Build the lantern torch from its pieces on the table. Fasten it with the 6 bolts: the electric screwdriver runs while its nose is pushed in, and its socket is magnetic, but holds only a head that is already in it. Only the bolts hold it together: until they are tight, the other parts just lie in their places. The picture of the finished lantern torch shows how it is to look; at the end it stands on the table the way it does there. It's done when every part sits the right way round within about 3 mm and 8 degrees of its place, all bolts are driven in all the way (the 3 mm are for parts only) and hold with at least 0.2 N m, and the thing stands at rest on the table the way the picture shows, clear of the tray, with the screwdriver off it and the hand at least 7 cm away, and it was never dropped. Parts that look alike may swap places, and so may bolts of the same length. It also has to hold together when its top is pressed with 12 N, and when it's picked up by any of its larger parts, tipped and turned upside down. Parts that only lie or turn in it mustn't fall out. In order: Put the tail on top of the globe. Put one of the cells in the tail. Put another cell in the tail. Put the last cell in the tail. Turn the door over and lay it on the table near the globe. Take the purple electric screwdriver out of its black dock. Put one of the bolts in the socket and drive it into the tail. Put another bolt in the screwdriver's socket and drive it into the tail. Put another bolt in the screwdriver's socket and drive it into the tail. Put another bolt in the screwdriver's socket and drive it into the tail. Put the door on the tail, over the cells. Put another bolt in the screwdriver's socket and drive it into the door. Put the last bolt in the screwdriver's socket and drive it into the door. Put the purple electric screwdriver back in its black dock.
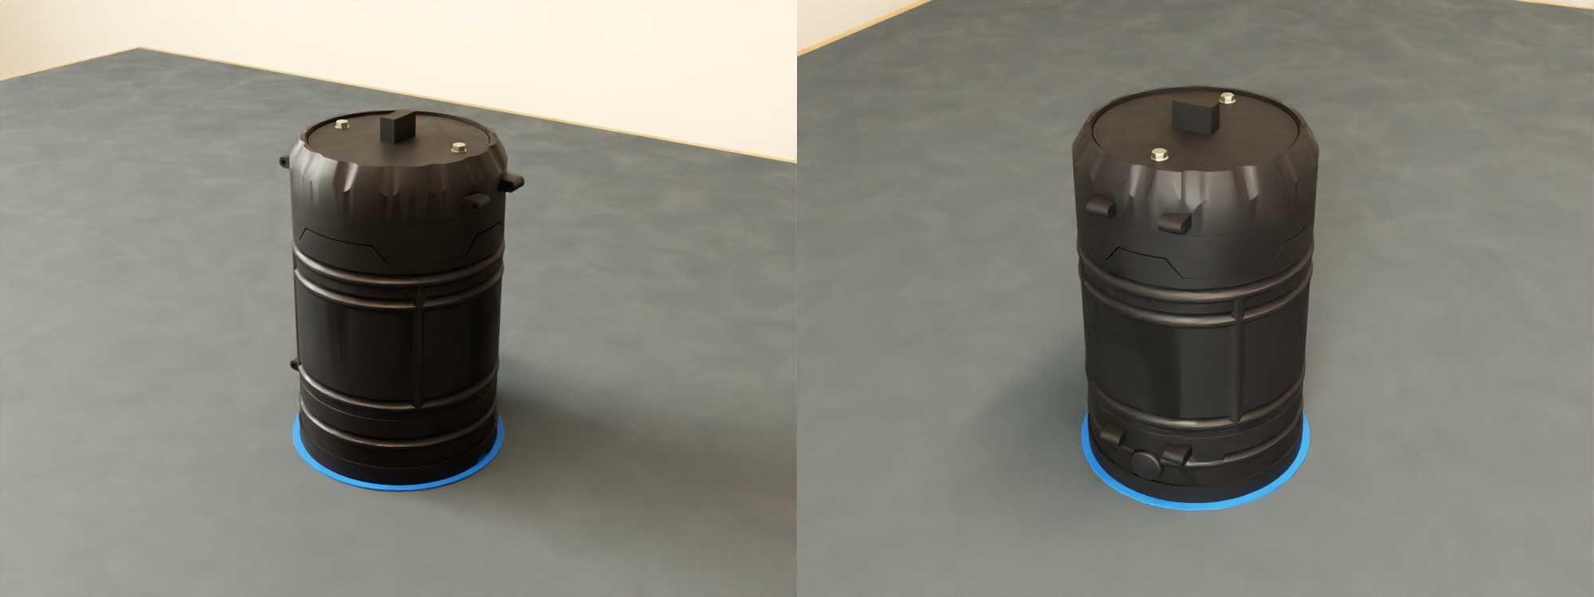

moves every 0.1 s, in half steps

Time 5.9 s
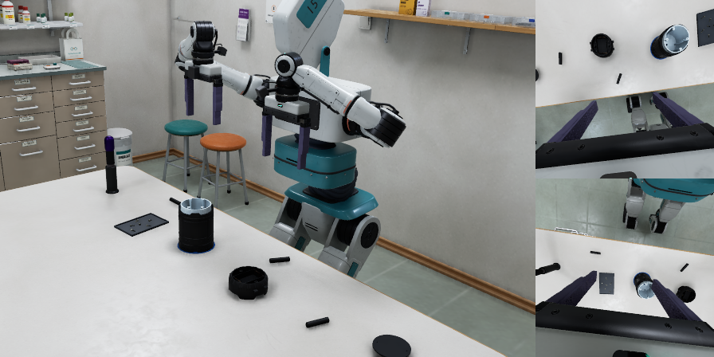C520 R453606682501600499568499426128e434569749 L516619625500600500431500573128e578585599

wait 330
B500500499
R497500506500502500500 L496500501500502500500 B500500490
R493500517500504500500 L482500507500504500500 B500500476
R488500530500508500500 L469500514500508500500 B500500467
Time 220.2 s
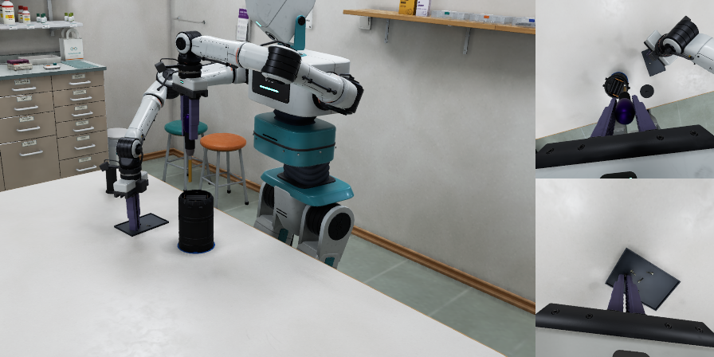C520 R402692661504600501532498595006e421586721 L449610645500600501443500582035e510548603

R498502502
R498502500
R498502500500500500494
R500502500
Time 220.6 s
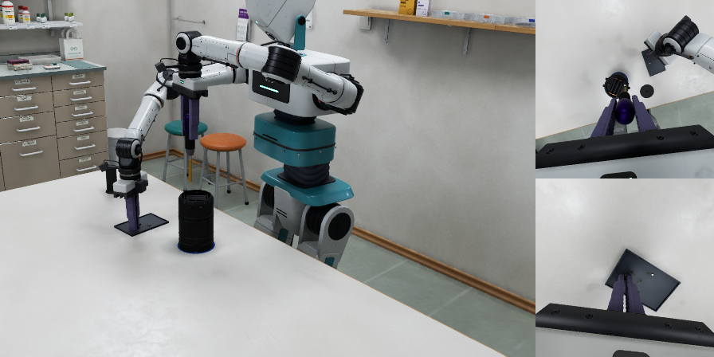C520 R401692661504600501532498595005e421586721 L449610645500600501443500582035e510548603

R500504500
hold
hold
hold
hold
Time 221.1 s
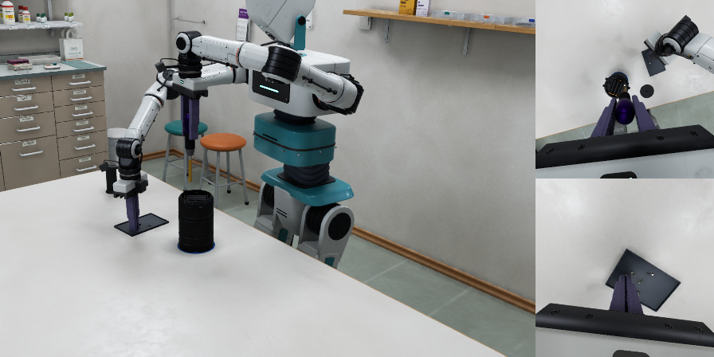C520 R401692660504600501532498595002e421586721 L449610645500600501443500582035e510548603

R502498502
R502492502
R502482500496494497500
R507474497495488495500
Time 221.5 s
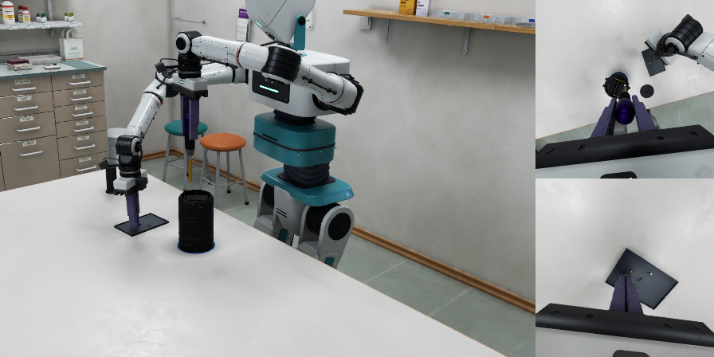C520 R402690661505600499529499596002e420585722 L449610645500600501443499582035e510548603

R511468498489476494500
R518466499482464490500
R525468499474452487500
R531470498466442485500
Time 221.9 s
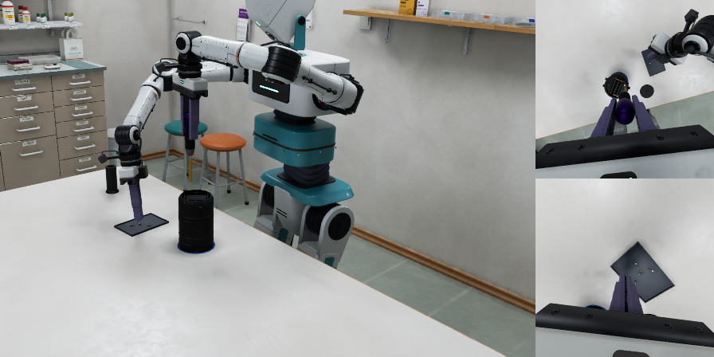C520 R406683660515598486498514599002e416582732 L449610645500600501443499582035e510548603

R537470497460434486500
R539470497456432487500
R537470497451434492500
R537470499448436496500
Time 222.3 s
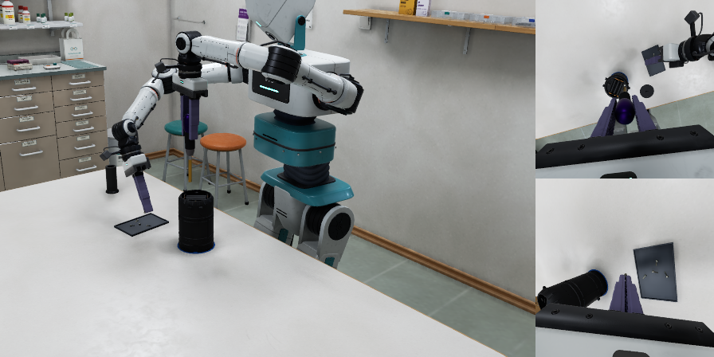C520 R414676660534587465454548575002e413588747 L449610645500600501443499582035e510548603

R537470499443438499500
R539470499440440503500
R537470499437446508500 L500498502
R537468499433450509500 L497498506
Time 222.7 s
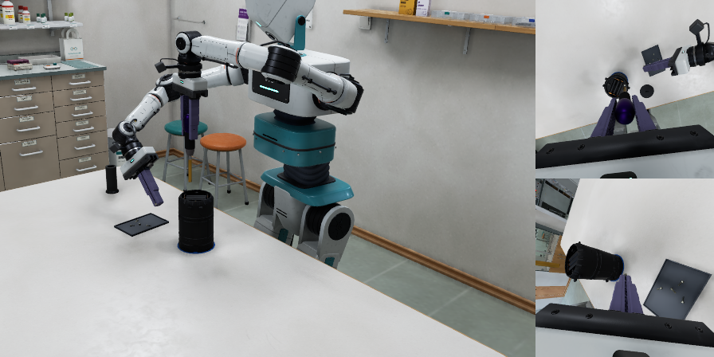C520 R422669659550568447430568521002e415598759 L448610646500600501443499582035e510548603

R536468501430454513500 L489496514
R534470503430458515500 L483496523
R534470503428462517500 L475496534
R532468502425468520500 L470494541
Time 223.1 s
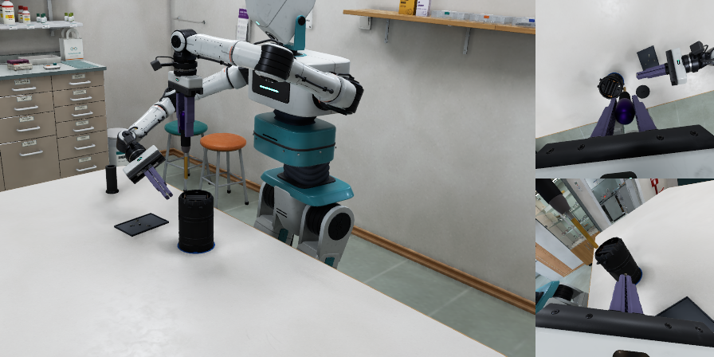C520 R430662659562542434424553462002e420609766 L444609652500600501443500582035e506548608

R532470502425474520500 L467494543
R532472502427478520500 L472494539
R526476501437484518500e522536500 L480496529
R522480502450490515500 L486496518
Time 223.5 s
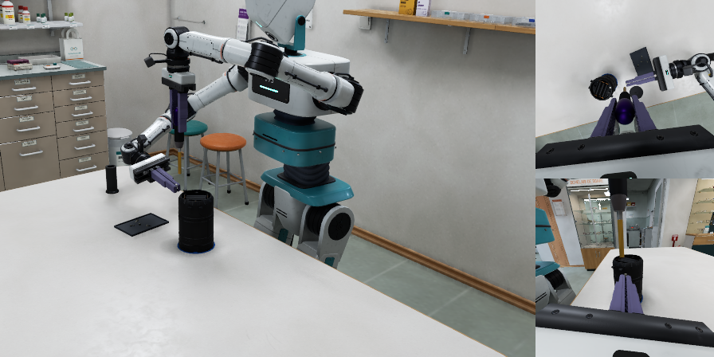C520 R435656659568516428427514434002e426619768 L438608659500600500443500582035e499548616

R516486501463492511500 L492498509
R510492502476496508500
R504496501489498504500
R502498500
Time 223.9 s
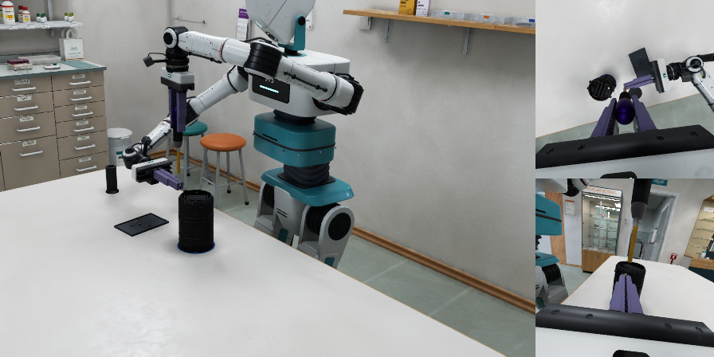C520 R437654659569508428428500430002e428623767 L438608660500600501443499582035e499548617

hold
R500500500500500500500
R500500500
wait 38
L500500500
L502504500
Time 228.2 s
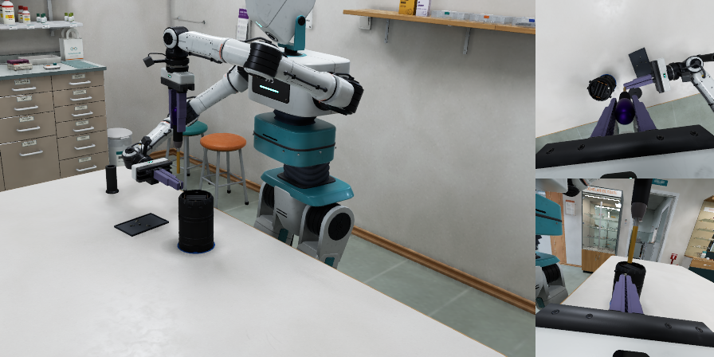C520 R437654659569508429428500430002e428623767 L438609660500600501443499582035e499548617

L504512501
L506520503
L506522503
L502520502
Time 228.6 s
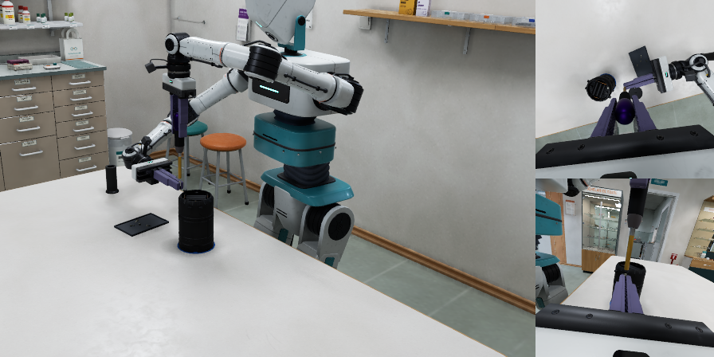C520 R437654659569508429428500430002e428623767 L439613660500600501443499582035e499550616

L500514500
L502512500
L502510498
L500508500
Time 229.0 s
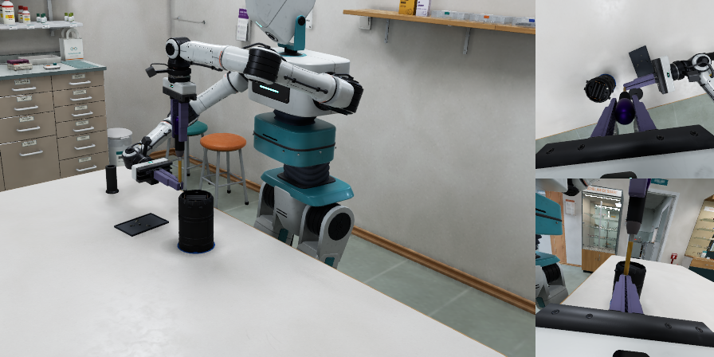C520 R437655659569508429428500430002e428623767 L439616660500600501443499582035e498551615

L500508500
L500510500
L500512500
hold
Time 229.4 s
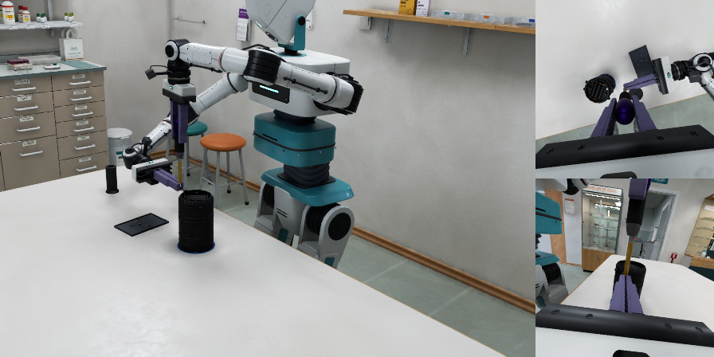C520 R437655659569509428428501430002e428623767 L439617660500600501443499582035e498552615

hold
L502500500
L502498500
L500498500
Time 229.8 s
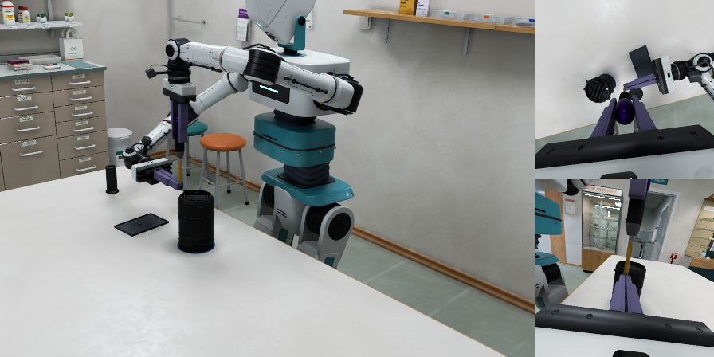C520 R437655659569509429428500430002e428623767 L439617660500600501443499582035e498552615

L500498500
hold
hold
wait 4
R500498500500500500515
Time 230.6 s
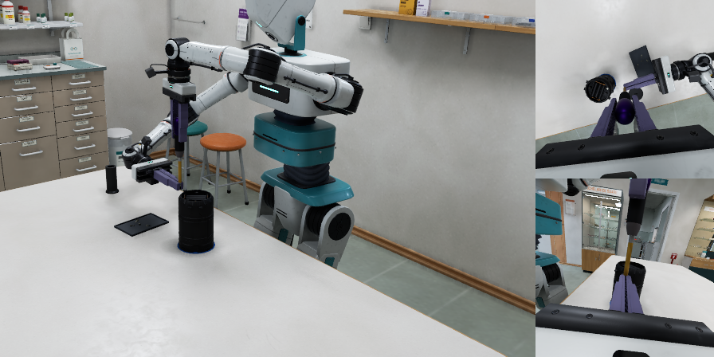C520 R437655659569508429428500430002e428623767 L439616660500600501443500582035e498551615

R500498500500500500511
hold
hold
hold
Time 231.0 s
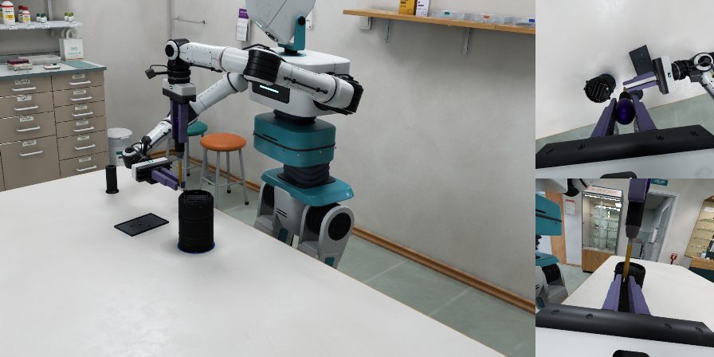C520 R437654659569508429428500430013e428622767 L439617660500600501443500582035e498552615

L500492500
L500486498
L505482493
L513482484
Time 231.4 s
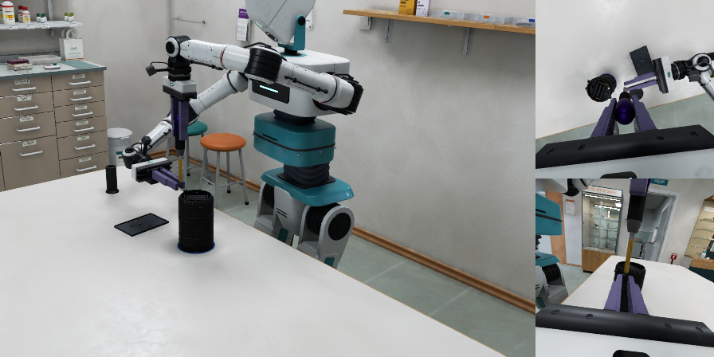C520 R437654659569508429428500430013e428623767 L440614659500600501443499582035e499551614

L522484470e525486476
L531486457
L537490446
L542496441
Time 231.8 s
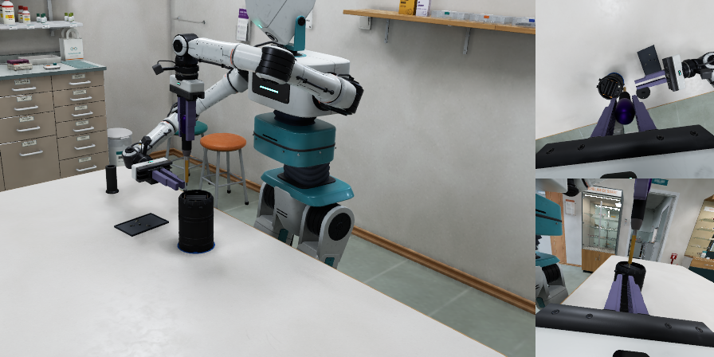C520 R437654659569508429428500430013e428623767 L447612649499600501443499582035e506549607

L545500437
L545500437
L542500443
L536500450e545500470
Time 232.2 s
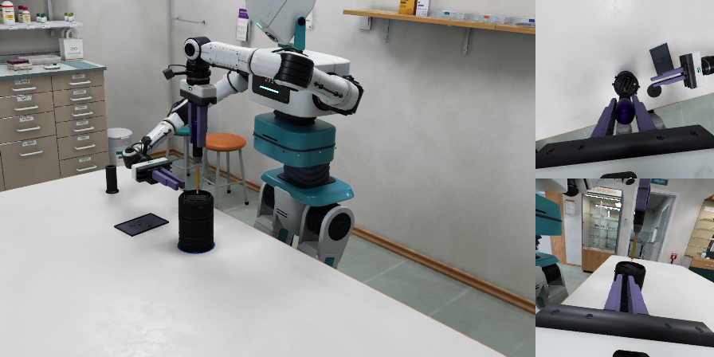C520 R437654659569508429428500430013e428623767 L456613635499600501443499582035e518551596

L525500464
L517498477
L509498487
hold
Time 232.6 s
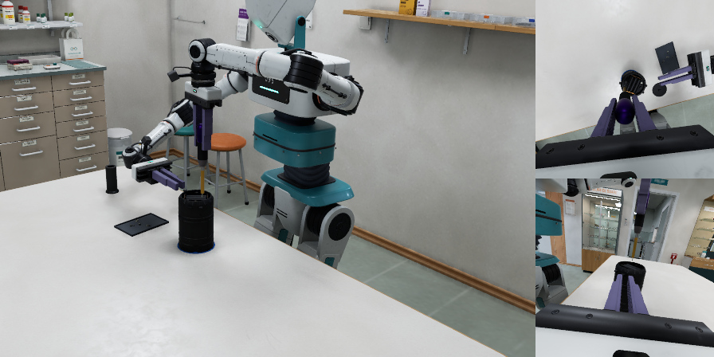C520 R437654659569508429428500430013e428623767 L459613631500600501443499582035e523551592

hold
L500498500
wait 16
L500502500
L500508500
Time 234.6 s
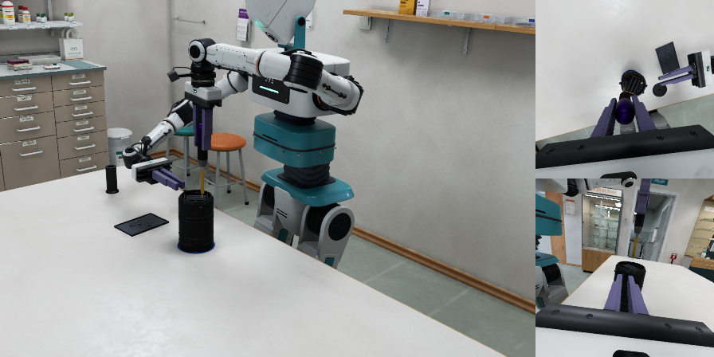C520 R437654659569508429428500430013e428623767 L459613631500600500443500582035e523551592

L500516500
L500520502
L500520502
L500516500
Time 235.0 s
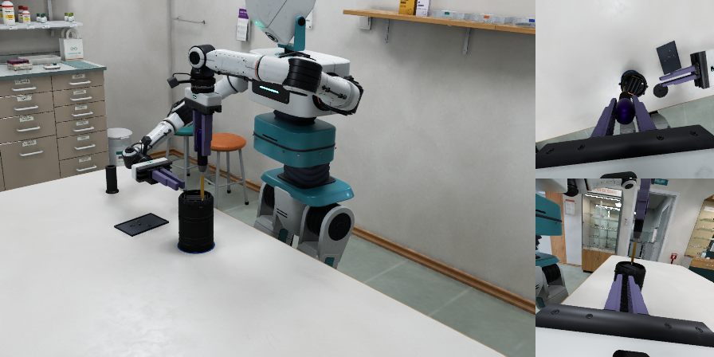C520 R437654659569508429428500430013e428623767 L459617631500600500443500582035e523553592

L498512500
L500508500
hold
hold
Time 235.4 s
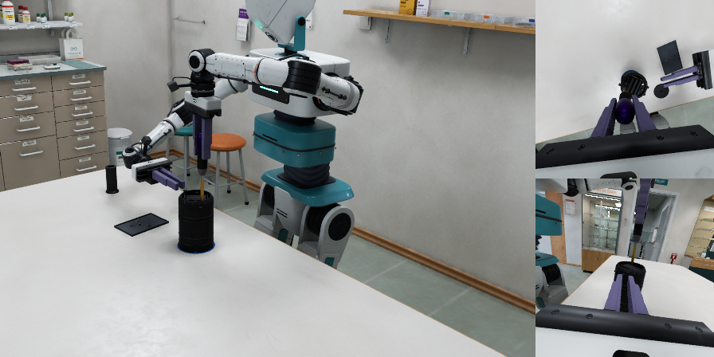C520 R437654659569508429428500430013e428623767 L459619631500600500443500582035e523554592

L500500500
L500500500
L500500500
L500500500
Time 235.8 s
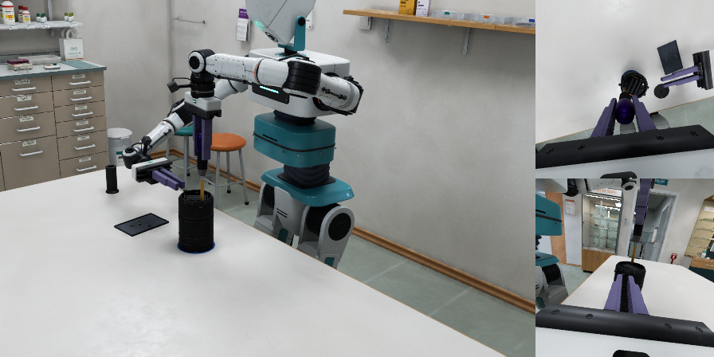C520 R437654659569508429428500430013e428623767 L459620631500600500443500582035e523554591

L500500500
hold
hold
L500500500
hold
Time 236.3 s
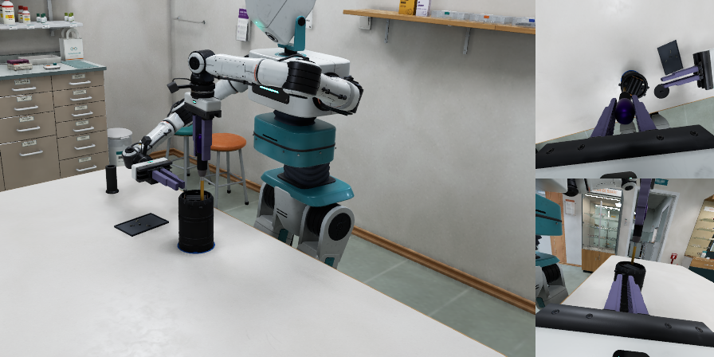C520 R437654659569508429428500430013e428623767 L459620631500600500443500582035e523554591

hold
hold
L500500500
hold
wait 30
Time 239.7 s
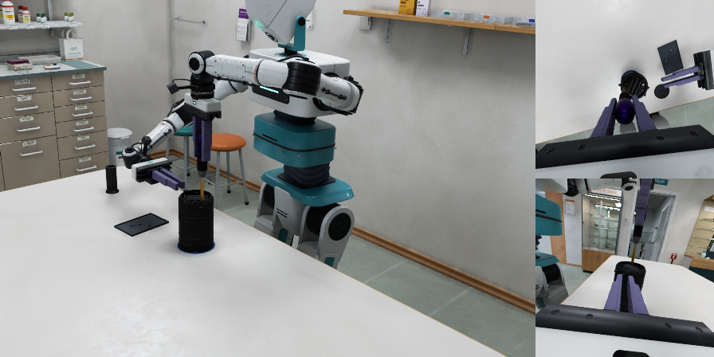C520 R437654659569508429428500430013e428623767 L459621631500600500443500582035e523554591

R496506501506500503500
R489512502517500509500 L500500500
R481522504531498516500 L500502500
R472534507544498523500 L500504500
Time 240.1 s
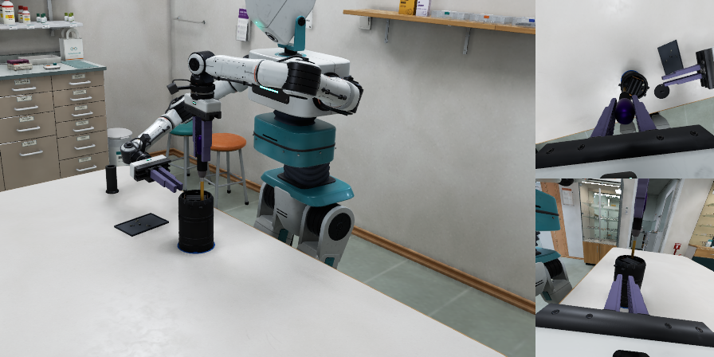C520 R435657660569522431429505430013e425619767 L459621631500600500443500582035e523555591

R461544511557500531500 L500506500
R455548514564502537500 L500510500
R446550516568506540500 L500512500
R444552518567508542500e470428443 L500510500
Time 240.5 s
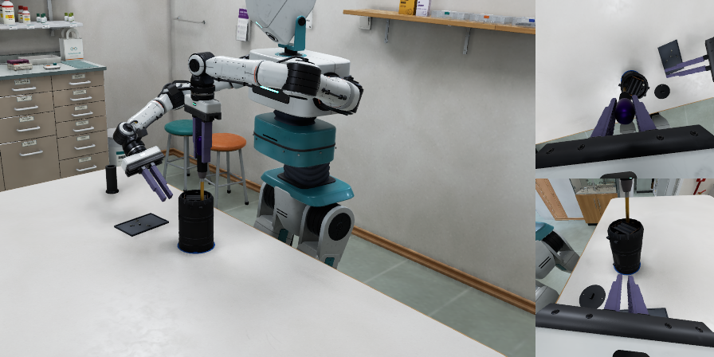C520 R425668663556568452424517437013e417604762 L459622631500600500443500582035e522555591

R444550518565510545500 L500510500
R441548519562512547500
R441546521562512549500
R439542521560514550500
